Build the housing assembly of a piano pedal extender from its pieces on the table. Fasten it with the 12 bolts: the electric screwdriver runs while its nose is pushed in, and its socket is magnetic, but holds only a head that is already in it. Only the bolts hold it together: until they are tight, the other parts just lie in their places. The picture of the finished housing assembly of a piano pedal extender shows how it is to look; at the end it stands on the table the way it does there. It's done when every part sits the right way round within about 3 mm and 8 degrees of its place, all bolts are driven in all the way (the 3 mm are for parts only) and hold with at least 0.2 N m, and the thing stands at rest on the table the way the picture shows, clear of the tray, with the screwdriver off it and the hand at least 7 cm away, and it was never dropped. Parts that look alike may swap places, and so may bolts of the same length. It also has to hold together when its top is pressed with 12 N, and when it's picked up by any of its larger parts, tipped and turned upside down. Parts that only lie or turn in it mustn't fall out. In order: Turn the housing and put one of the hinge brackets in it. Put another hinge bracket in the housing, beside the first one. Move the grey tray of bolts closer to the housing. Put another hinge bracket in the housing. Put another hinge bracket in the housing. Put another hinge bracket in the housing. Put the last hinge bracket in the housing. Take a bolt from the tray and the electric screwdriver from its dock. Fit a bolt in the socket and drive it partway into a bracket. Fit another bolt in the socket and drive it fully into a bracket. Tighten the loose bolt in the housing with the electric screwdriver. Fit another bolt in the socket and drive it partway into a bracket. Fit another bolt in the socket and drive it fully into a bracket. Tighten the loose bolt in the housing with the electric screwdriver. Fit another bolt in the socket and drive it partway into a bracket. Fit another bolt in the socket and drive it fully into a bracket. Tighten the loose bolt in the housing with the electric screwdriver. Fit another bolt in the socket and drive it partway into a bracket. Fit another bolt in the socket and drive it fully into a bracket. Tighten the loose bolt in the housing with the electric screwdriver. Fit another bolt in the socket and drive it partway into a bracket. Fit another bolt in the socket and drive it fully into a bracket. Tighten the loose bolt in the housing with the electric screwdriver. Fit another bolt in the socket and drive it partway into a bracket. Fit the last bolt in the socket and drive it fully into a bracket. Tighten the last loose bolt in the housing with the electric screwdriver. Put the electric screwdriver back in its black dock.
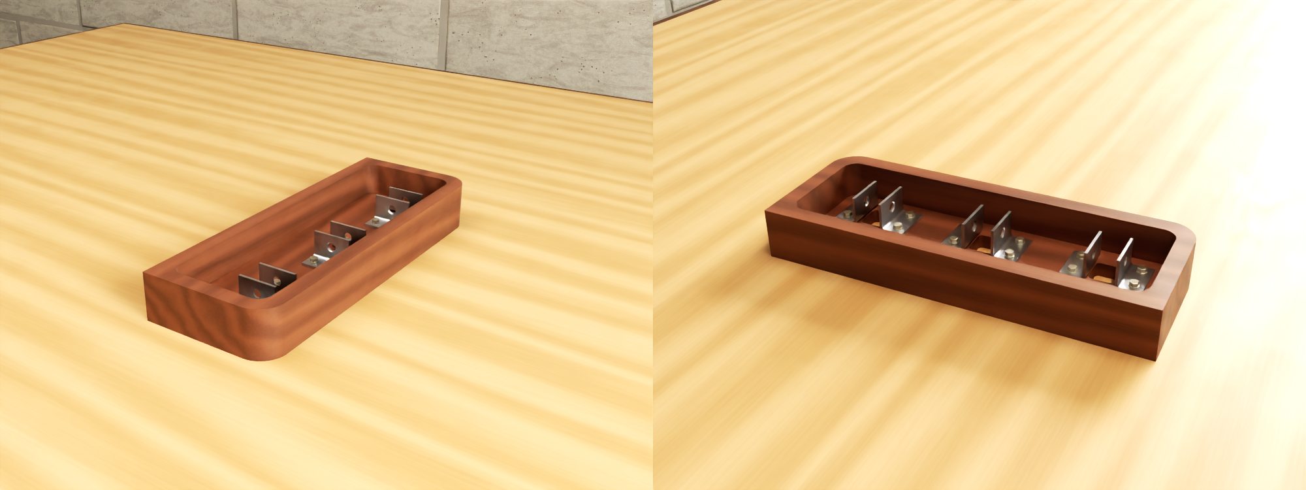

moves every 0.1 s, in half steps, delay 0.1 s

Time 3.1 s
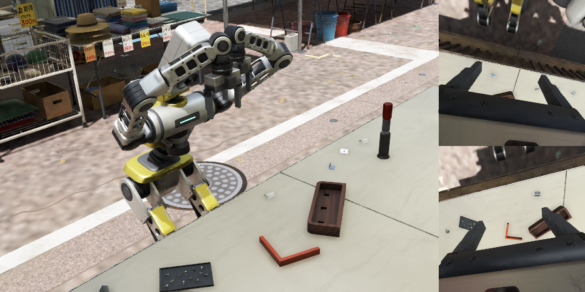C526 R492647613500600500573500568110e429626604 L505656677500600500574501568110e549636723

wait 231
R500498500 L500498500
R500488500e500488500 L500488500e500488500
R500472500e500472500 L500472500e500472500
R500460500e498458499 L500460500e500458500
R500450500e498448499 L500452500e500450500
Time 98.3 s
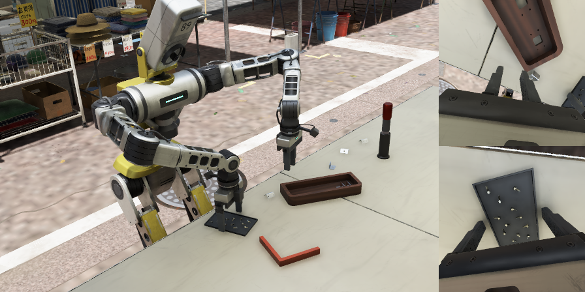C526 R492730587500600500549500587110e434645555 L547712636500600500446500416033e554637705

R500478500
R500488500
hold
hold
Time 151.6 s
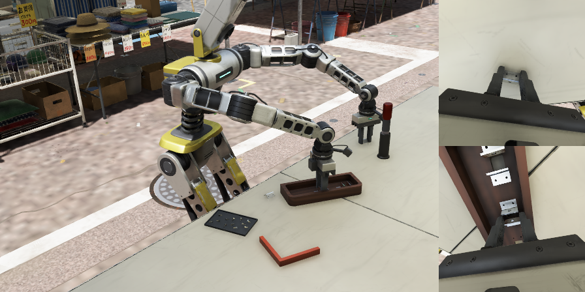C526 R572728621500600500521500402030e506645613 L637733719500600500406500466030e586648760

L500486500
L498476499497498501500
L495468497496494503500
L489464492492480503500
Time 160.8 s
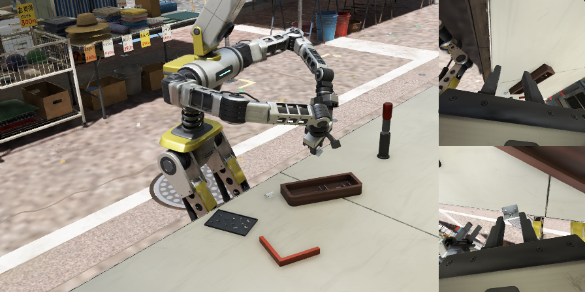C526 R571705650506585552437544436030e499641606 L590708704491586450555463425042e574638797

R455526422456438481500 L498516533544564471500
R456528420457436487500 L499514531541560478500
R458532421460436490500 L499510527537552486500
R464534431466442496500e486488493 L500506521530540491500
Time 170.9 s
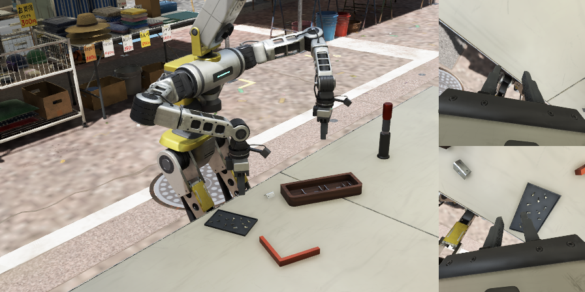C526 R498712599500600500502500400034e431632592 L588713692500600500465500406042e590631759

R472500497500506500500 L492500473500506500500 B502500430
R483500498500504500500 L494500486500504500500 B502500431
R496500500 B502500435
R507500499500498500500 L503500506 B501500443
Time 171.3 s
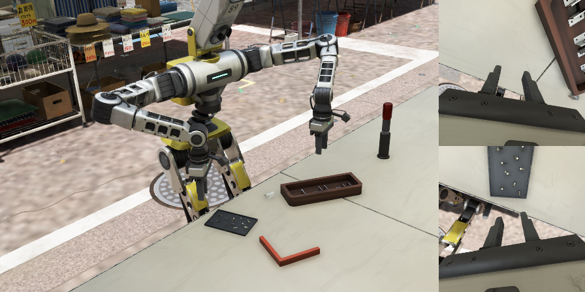C526 R467712596500600500476500403034e400634606 L579713662500600501442501419042e596631726

R521500500500494500500 L510500519498496499500 B501500454
R533500497500492500500 L516500529498492499500 B501500468
R541500495500490500500 L522500536499490502500 B501500482
R548500496499490502500 L526500541499488502500
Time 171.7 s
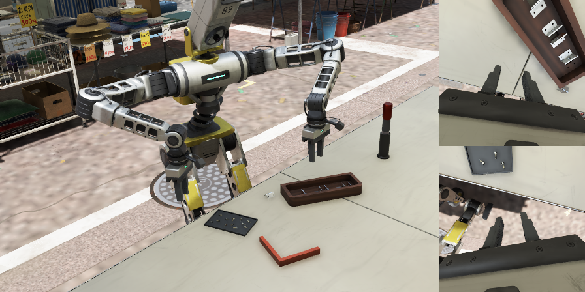C526 R454712596500600500465500406034e389633615 L572713649501600500433500426042e598632711

R545498496499490502500 L524500540500488500500e507496542
R533498497500492500500 L516500529500492500500
R517502498 L508500515500496500500
R509502500501498498500 L503500506
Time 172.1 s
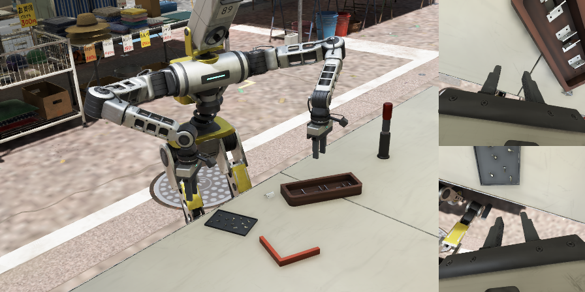C526 R462712596500600500471500404034e396632611 L577713656500600500438500422042e600631719

hold
hold
L500500500
hold
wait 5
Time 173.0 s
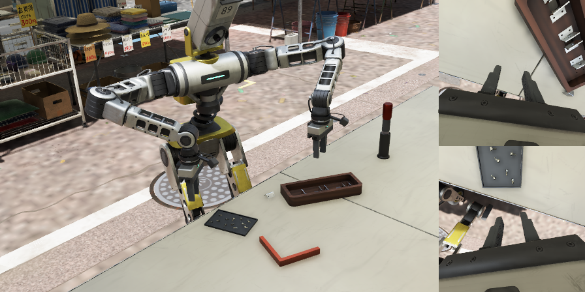C526 R463713596500600500472501404034e397632610 L577713657500600500438500421042e600632720

hold
R505500503500502500500
R517500507500506500500
R536498514500512500509
R558498524500520500500
R575500533500526500500
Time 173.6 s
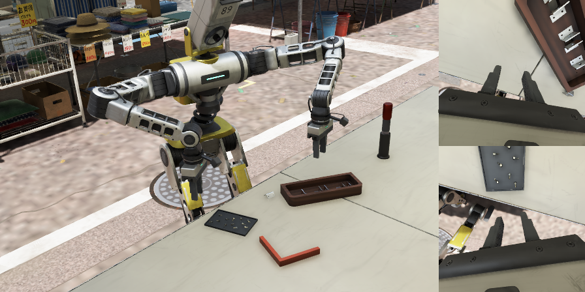C526 R467712597500600500467501405041e401631609 L577713657500600500438500421042e600632720

R590502538500530500500
R598504540500532500500e602492481
R599510539500534500500
R598514538500534500500
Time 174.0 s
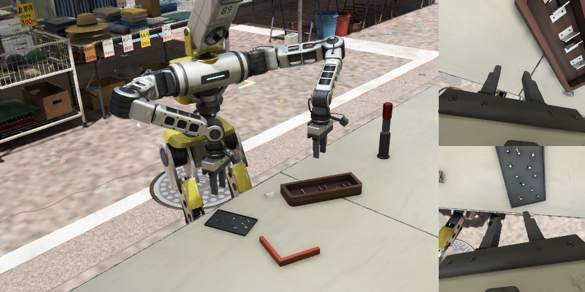C526 R486713605500600500448500415043e419630604 L577713657500600500438500421042e600632720

R597520540500534500500
R595526539500532500500
R591532537500532500500
R588534535500530500500
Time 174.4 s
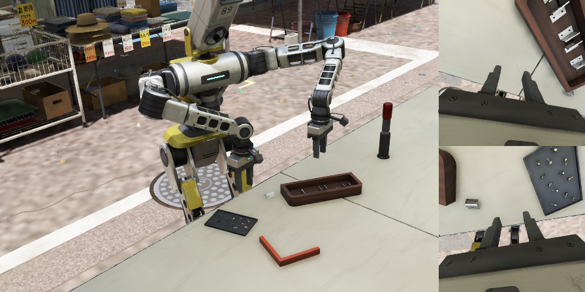C526 R508717613499600500428500431043e442633604 L577713657500600500438500421042e600632720

R580534533498526499500
R565536527498522499500
R543538518499516497500
R524536510501508498500e528520515
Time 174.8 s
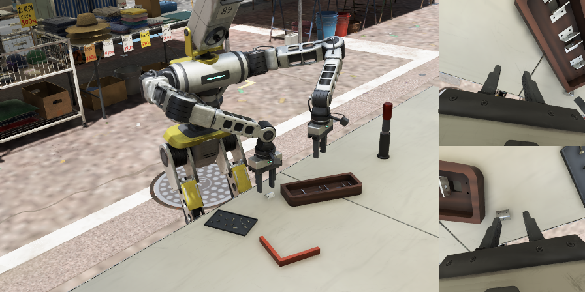C526 R525725621499600500415499447043e461641609 L577713657500600500438500421042e600632720

R510532503 Le500498500
R502528501498500499500
R499520502
R502506501e505496503
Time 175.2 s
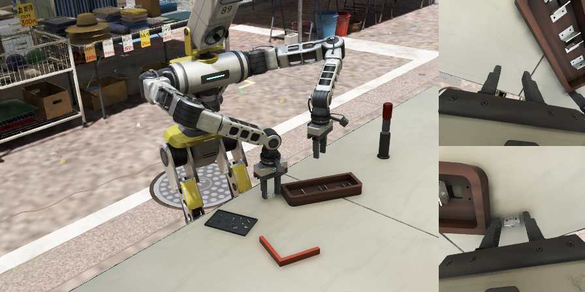C526 R528733622499600500413500451043e465646611 L577713657500600500438500421042e600632720

hold
hold
hold
hold
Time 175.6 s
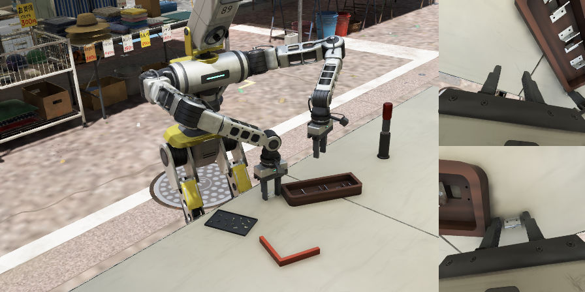C526 R528733622500600500413500451043e465645611 L577713657500600500438500421042e600631720

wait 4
R500500500500500500482
hold
hold
hold
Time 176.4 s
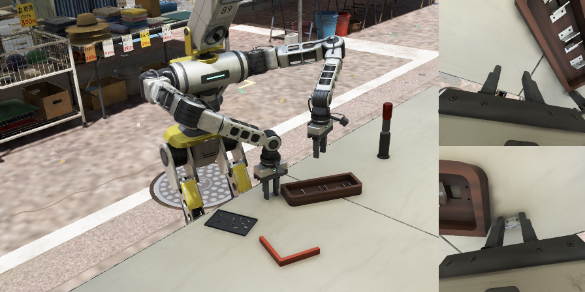C526 R528733622500600500413500451030e465645611 L577713657500600500438500421042e600631720

hold
R500502500500500500494
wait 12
R500498500 L495498497497504501500
R498492499 L487494491493512505500
R498478499 L474488482485524508500
R500466500 L454482471473538513500
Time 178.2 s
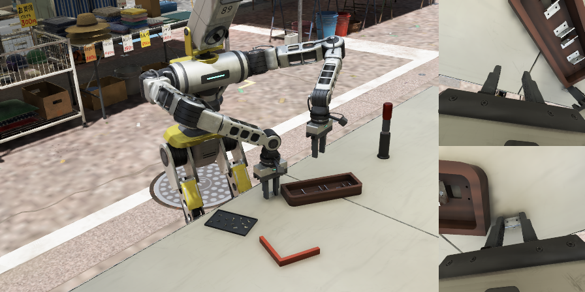C526 R528732622500600500413500451030e465645611 L575712656497600496433495426042e600631721

R500456500502502501500 L438476463465550515500
R500450500503504499500 L430474457457560513500
R498452499510510494500 L427474455450562510500
R497460501519520490500 L424474456446560508500
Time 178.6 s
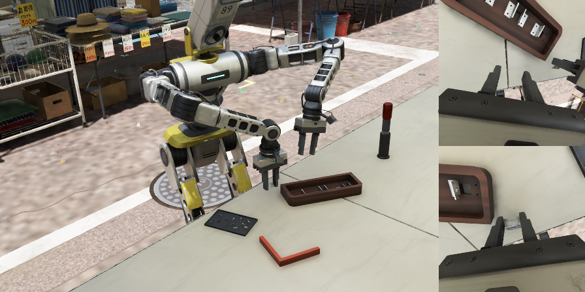C526 R528722622501600502412501453030e463640610 L561706647481594472412471462042e601634725

R496468503530532486500 L421476456444558504500
R495476502541542483500 L424478456439556500500e501516498
R491480500548548482500 L427482455435552495500
R492480498551550484500 L425486454432548491500
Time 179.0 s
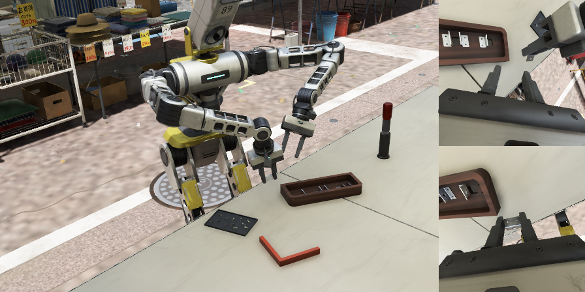C526 R527715622519594528404523486030e447643604 L543701636460572443408468524042e602639725

R492482498556548489500 L427488457434542488500
R490482497558546492500 L434488466440534489500
R490482497561542496500 L450490474453526491500
R490482497564538498500 L469494481465516493500
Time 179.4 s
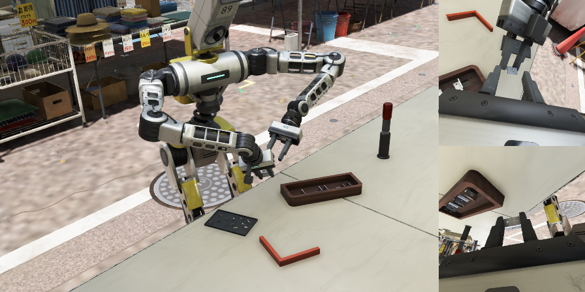C526 R525711622537577552407526527030e437650603 L530698629449550430417491555042e601647722

R488484496561534500500 L486498488480508496500
R488486496555528502500 L496500495
R493488496546520504500 L498500499
R496492498530512502500
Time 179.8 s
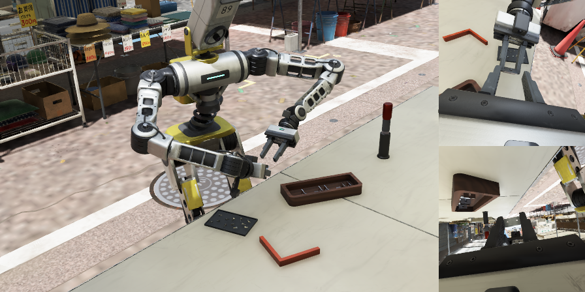C526 R522707621552547571418505557030e428662605 L527698627446542427420500560042e600655721

R497496501516506499500
R499498502
R500500500502500501500
hold
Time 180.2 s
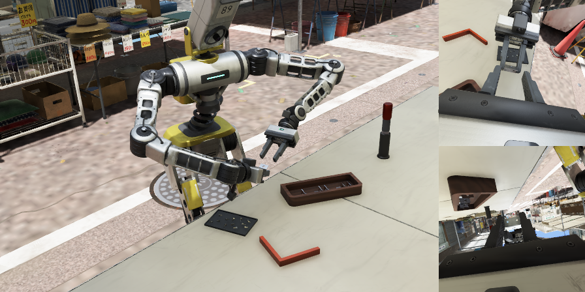C526 R522707621554542573420500560030e427664606 L526698627446542427420500560042e600655721

hold
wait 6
L497502494
L492506489
L489510483
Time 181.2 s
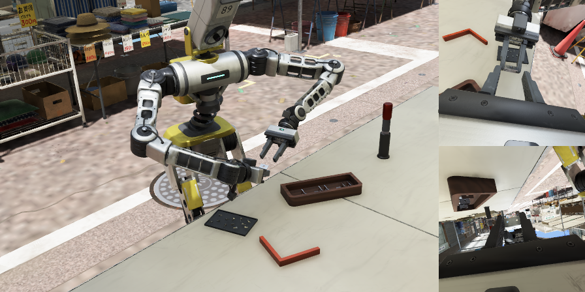C526 R522707621554542573420500560030e427664605 L526698627446542427420500560042e600655720

L488512480
L487512482
L490510485
L492506489
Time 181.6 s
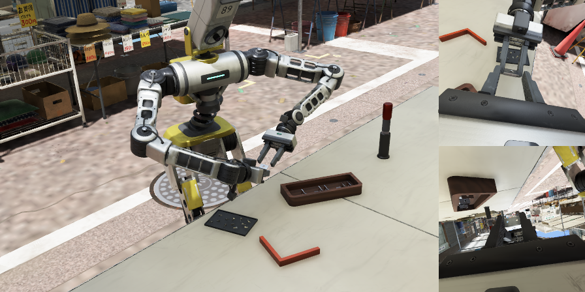C526 R522707621554542573420500560030e427664605 L523701623446542427420500560042e598659716

L494504495501500498500
L497502496
hold
L500500500
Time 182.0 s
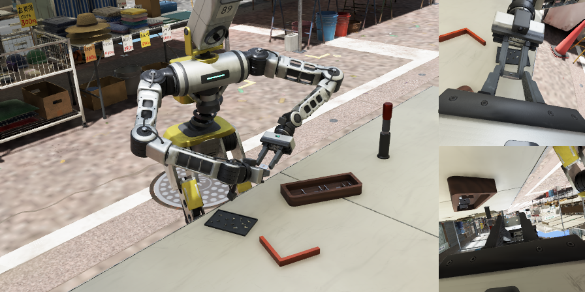C526 R522707621554542573420500560030e427664605 L522702621446543427420500560042e598660714

L500500500500500500497
hold
L500500500500500500497
hold
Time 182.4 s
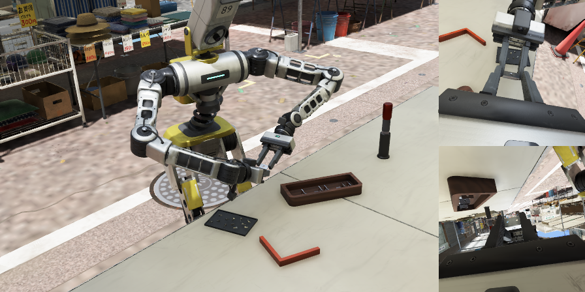C526 R522707621554542573420500560030e427664605 L522702621446543427420500560039e598660714

L500500500500500500497
hold
L500500500500500500497
hold
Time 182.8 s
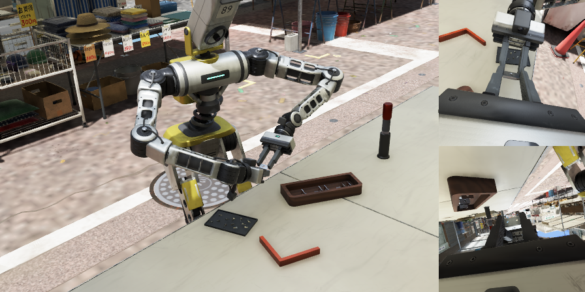C526 R522707621554542573420500560030e427664606 L522702621446543427420500560033e598660714

L499500502500500500497
hold
L500500500
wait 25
R500500500500500500514
R500500500500500500512
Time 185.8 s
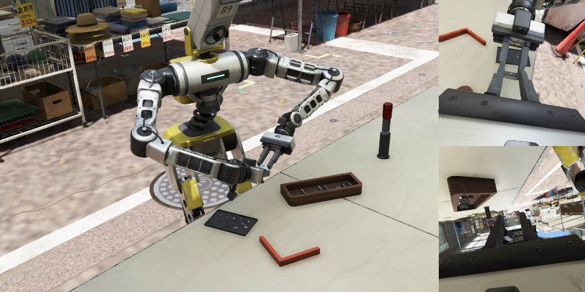C526 R522707621554542573420500560030e427664606 L522702621446543427420500560029e598660714

hold
hold
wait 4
R497496494 L503498504502500501500
R491492486 L508496506505498503500
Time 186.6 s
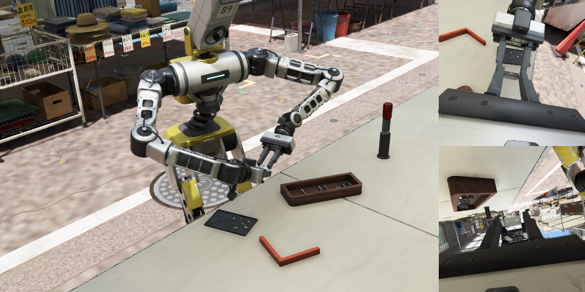C526 R522707621554542573420500560042e427664606 L522702621446543428420500560029e598660714

R484490478497500501500 L514496507512492507500
R476492469494500508500 L519500508525486513500
R470498459487502516468 L522506505540478519500
R466510453478506525500 L526510498552466525500e501466480
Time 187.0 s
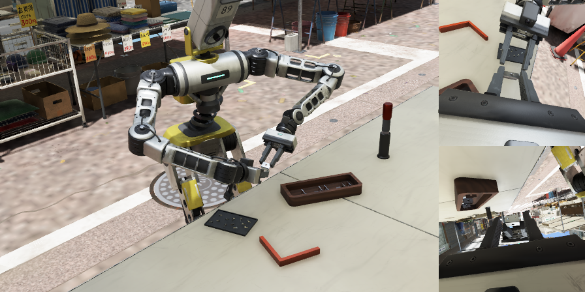C526 R519705616553545572420499560042e426661605 L525701623448548429417490555029e599656715

R464522452469508533500 L526512493560458527500
R463530449463508540500 L528514494561454525500
R462536448460510542500 L529516493559450524500e493484469
R461538446457512543500 L528518494559446522500
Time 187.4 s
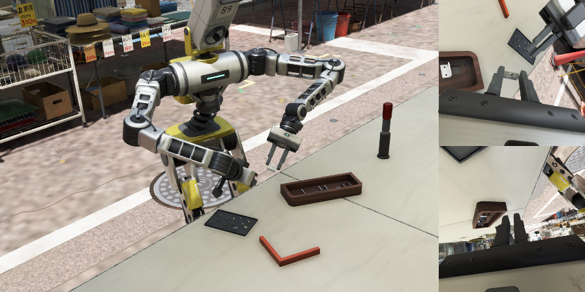C526 R511709606543570557424494565009e424652603 L531704622456567440411457516029e599651710

R459540445457512543500 L528518494556442518500
R460542443456514540500 L528518494553438514500
R463544446458514537500 L529518493551436511500e485484456
R464544452463512532500e536474501 L531518493548434507500
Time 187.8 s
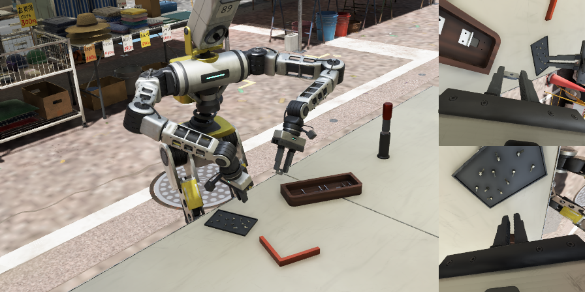C526 R502718593520594526433493574009e427642602 L537708621468584457425450458029e596648702

R470542462468510526500 L531518493546432504500
R480536474477506517500 L530518495543430500500
R487534486488502510500 L530520495540428496500
R494530495495502504500 L531520493536426492500
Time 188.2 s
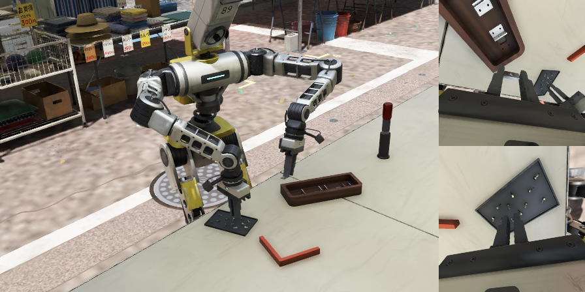C526 R495728585501600502440499580009e434639602 L545712619485596479467475409029e590645689

R498522499 L527522496531432489500
R500514500 L522526496525442491500
R500510500 L518532496518456491500
L511538497510476494500
